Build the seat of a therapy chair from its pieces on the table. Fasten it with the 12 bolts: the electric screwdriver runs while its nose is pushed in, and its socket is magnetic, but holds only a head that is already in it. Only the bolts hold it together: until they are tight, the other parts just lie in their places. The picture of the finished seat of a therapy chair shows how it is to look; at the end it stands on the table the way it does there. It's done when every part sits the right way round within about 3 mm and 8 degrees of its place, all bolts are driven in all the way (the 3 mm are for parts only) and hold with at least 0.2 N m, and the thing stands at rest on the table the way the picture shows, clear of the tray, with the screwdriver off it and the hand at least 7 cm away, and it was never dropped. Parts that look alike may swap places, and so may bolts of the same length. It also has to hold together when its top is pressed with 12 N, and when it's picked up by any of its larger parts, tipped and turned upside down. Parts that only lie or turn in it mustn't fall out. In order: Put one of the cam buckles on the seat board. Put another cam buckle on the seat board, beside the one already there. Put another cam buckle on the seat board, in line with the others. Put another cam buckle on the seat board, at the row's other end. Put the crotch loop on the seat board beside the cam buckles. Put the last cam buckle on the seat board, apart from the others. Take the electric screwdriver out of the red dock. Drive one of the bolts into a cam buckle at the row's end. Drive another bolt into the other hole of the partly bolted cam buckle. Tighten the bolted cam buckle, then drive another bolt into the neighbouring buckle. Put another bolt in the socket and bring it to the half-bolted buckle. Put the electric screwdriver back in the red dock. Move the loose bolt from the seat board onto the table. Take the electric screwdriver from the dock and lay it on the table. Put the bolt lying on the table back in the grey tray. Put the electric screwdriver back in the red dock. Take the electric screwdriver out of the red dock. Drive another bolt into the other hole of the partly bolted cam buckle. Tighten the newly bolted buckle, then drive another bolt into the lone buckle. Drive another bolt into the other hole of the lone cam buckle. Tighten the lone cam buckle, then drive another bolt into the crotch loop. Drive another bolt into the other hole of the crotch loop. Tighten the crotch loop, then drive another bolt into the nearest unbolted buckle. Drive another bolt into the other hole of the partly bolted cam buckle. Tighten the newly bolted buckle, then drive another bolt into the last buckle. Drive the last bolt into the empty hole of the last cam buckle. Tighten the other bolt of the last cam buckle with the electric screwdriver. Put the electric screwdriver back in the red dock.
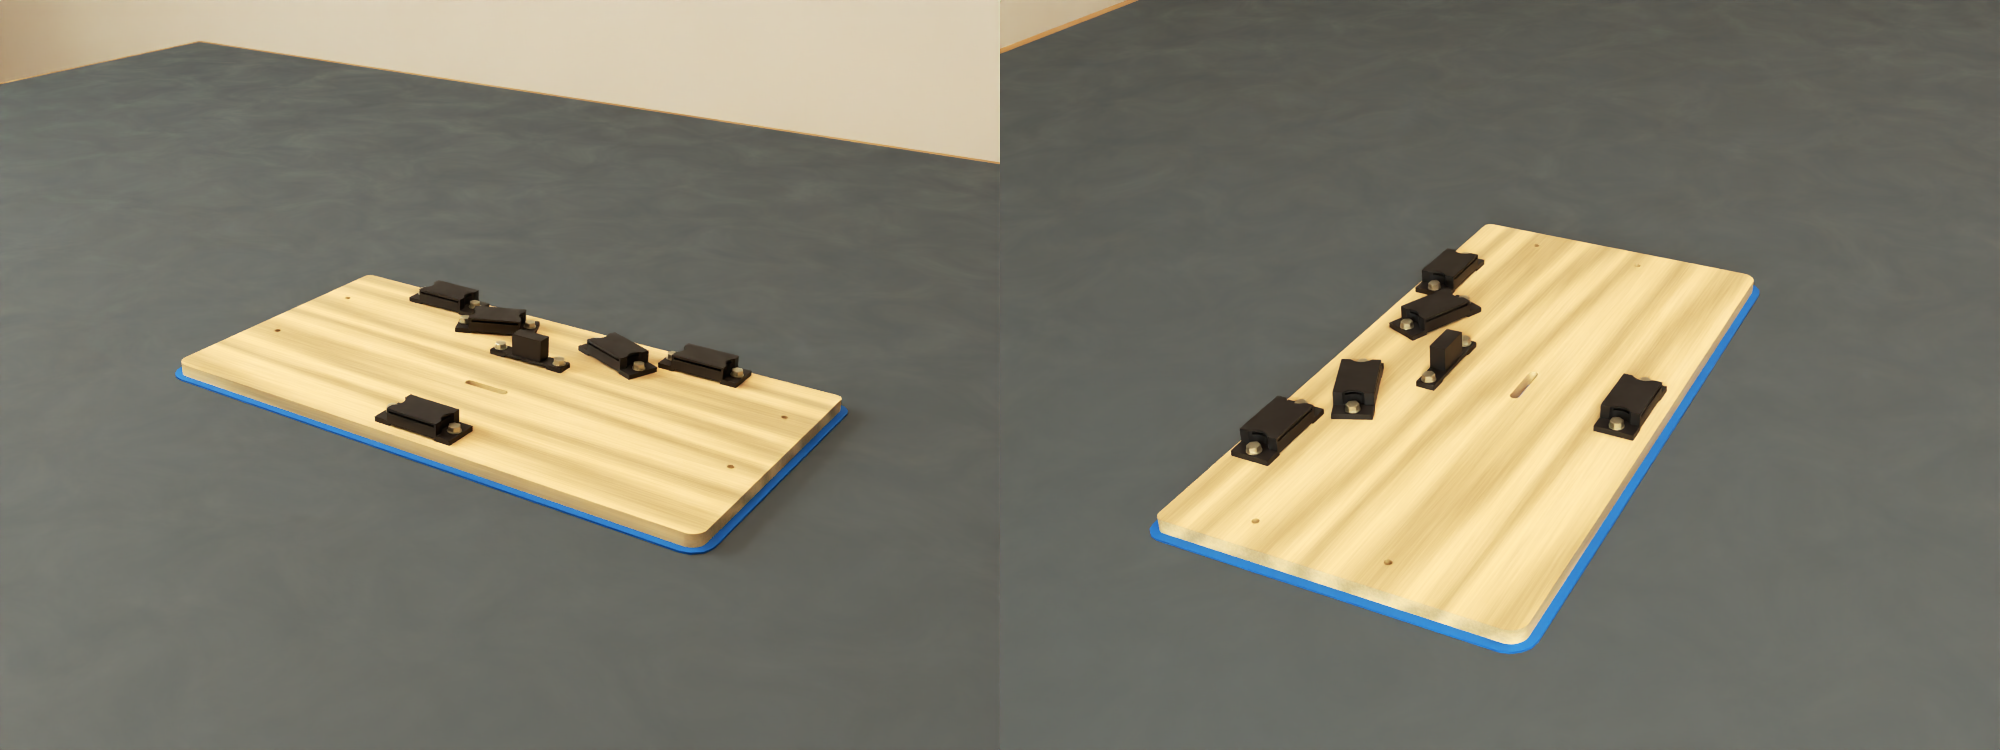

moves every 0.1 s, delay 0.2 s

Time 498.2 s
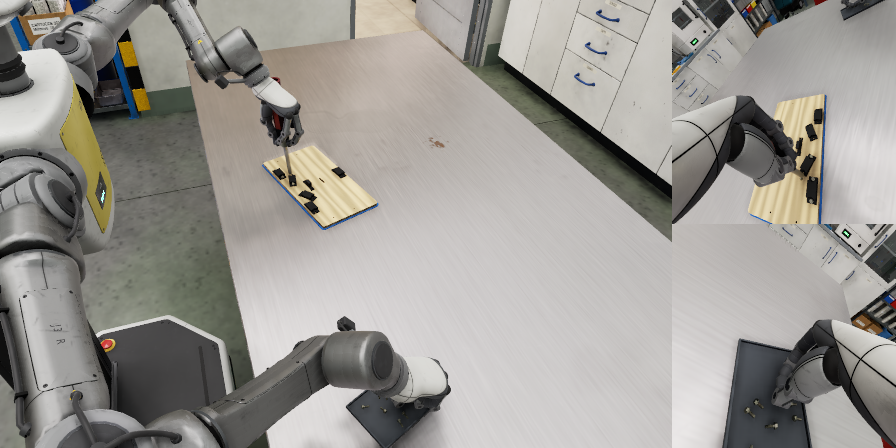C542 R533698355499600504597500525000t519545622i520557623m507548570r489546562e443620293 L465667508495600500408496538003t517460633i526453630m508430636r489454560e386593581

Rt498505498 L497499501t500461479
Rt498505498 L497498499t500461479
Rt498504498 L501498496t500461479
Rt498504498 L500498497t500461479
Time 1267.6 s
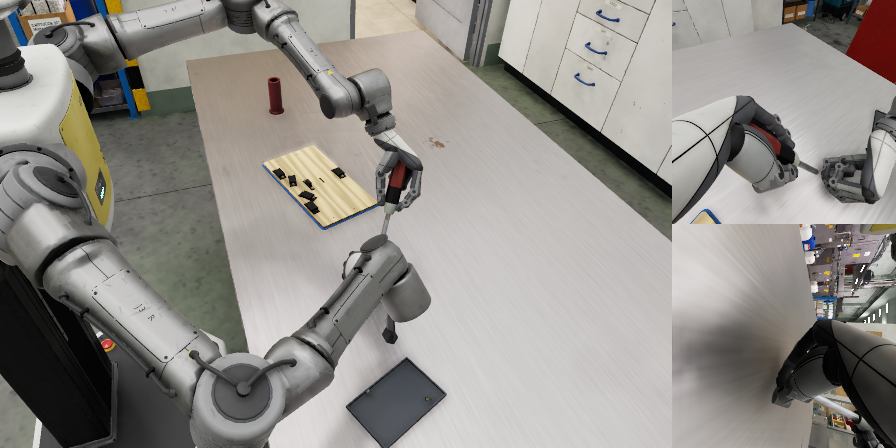C542 R521696425534567566412499547000t519545622i520556623m507548570r489545562e470637321 L530662449473580446404473507019t515469634i527434634m507434635r489453560e449590528

L501489507t495470489
Lt495470489
Lt495470489
Lt495470488
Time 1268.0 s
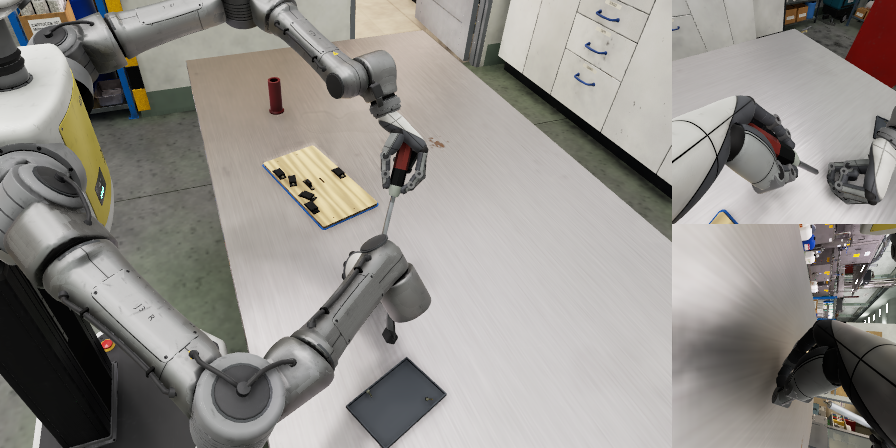C542 R521696425534567566412499547000t519546622i520556623m507548570r489545562e470638321 L531657452473580446404472508019t515470634i527434634m507434635r489453560e448589530

Lt495470488
L499498501t495470489
Lt495470489
Lt496470489
Lt496470489
Lt496470489i496515494
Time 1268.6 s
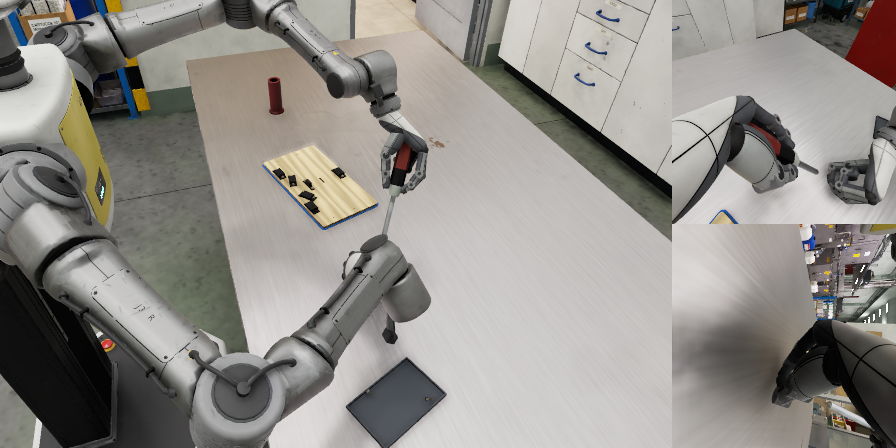C542 R521696425534567566412499547000t519546622i520556623m507548570r489545562e470638321 L532657452473580446404472508019t515469634i527434634m507434635r489453560e448589530

Lt496470489
Lt496470489
Lt496469489m499512494
Lt496469488
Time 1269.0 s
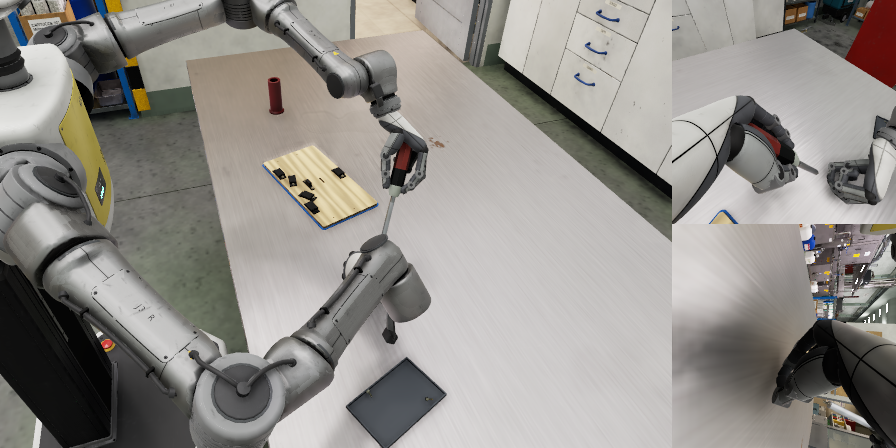C542 R521696425534567566412499547000t519546622i520556623m507548570r489545562e470638321 L532657452473580446404472508019t515470634i525434634m507434635r489453560e448589530

Lt496469488
Lt496469489
Lt496469489
Lt496469489
Lt495469489
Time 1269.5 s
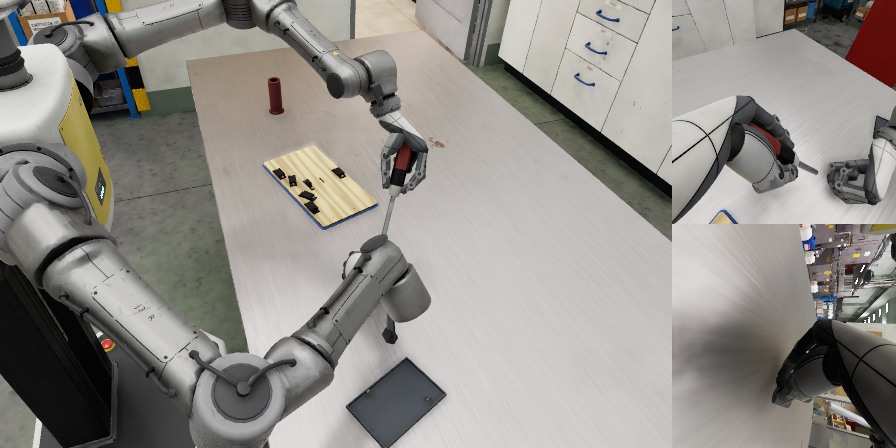C542 R521696425534567566412499547000t519546622i520556623m507548570r489545562e470638321 L532657452473580446404472508019t515470634i525434634m507434635r489453560e448589530

Lt495469488
Lt495469488
Lt495469488
Lt495469488
Lt495469488
Lt495469488
Lt495469489
Lt495469489
Lt495469488
Lt495469488
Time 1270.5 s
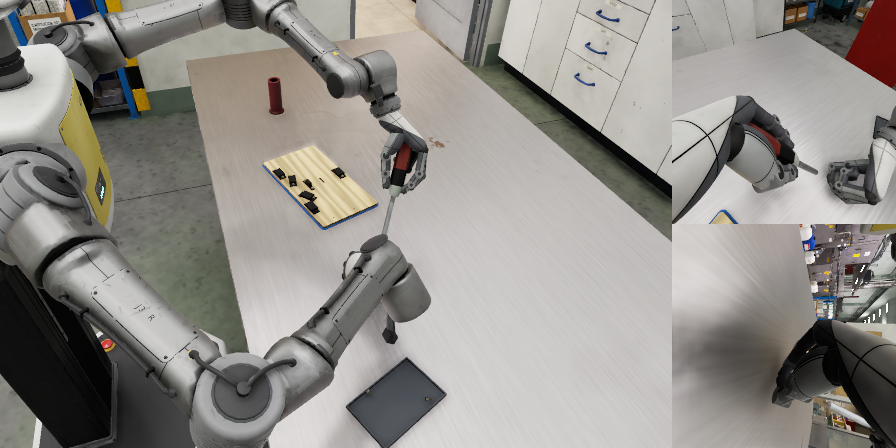C542 R521696425534567566412499547000t519546622i520556623m507548570r489545562e470638321 L532657452473580446404472508019t515470634i525434634m507434635r489453560e448589530

Lt495469488
Lt495469489
Lt495469489
Lt495469488
Lt495469488
Lt495469488
Lt495469489i498515495
Lt495469489
Lt494469488
Lt494470488
